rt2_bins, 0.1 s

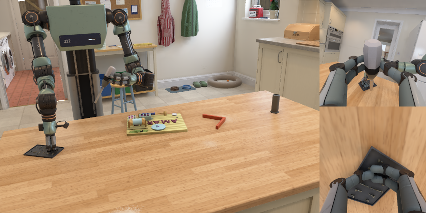R 579 -216 2, 5 -7 -100, 100 3 5, 0, tips 0 -6 128, 12 4 129, -12 3 130. L 498 89 294, 33 -91 23, -94 -30 18, 27, tips 0 21 144, 12 -23 146, -12 -23 146. Base. Camera 1845 -94 617, -89 29 -34, 32 95 -4

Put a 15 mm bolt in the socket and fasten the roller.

0 128 128 128 128 128 128 255 128 128 128 128 128 128 128 128 128 128 129 128 128 130 132 230 128 128 128 128 128 128 128 128 128 128 128 128
